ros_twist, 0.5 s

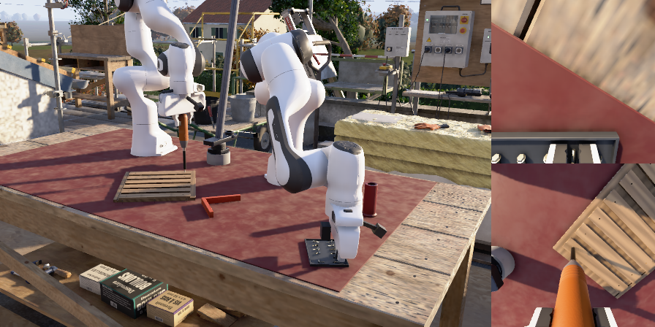R 234 8 975, -1 1 -100, 98 -18 -1, 35. L 546 781 776, 0 0 -100, 85 53 0, 10. Camera 1625 1195 1341, -80 -52 -28, -55 84 1

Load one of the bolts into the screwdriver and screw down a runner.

right_twist: {linear: {x: -0.007, y: 0.000, z: 0.002}, angular: {x: 0.00, y: 0.00, z: 0.00}}
right_gripper: {position: 0.025}
left_twist: {linear: {x: 0.000, y: 0.000, z: 0.000}, angular: {x: 0.00, y: 0.00, z: 0.00}}
left_gripper: {position: 0.010}
